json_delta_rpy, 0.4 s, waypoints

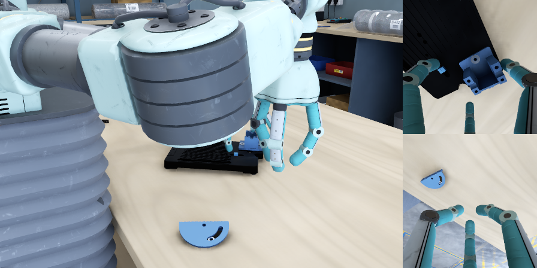R 406 -404 200, 0 0 -100, 18 -98 0, 26, tips 0 -21 147, 18 11 146, -18 11 146. L 627 -9 47, 3 0 -100, 60 80 2, 116, tips 0 66 147, 57 -33 147, -56 -33 147. Base. Camera 47 -841 438, 43 84 -34, 89 -46 -1

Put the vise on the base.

{"right": {"position": {"x": 0.1, "y": 0.2, "z": 0.1}, "index": {"index_x": -0.1, "index_y": -0.2, "index_z": -0.6}, "middle": {"middle_x": 0.6, "middle_y": -0.2, "middle_z": -0.3}}, "left": {"position": {"x": -1.1, "y": -0.1, "z": 45.3}, "thumb": {"thumb_x": 0.0, "thumb_y": -0.3, "thumb_z": 0.0}, "index": {"index_x": -0.1, "index_y": -0.6, "index_z": 0.2}, "middle": {"middle_x": -0.4, "middle_y": -0.1, "middle_z": -0.1}}, "base": {"forward": 0.0, "left": -0.1, "turn_left": 0.0}}
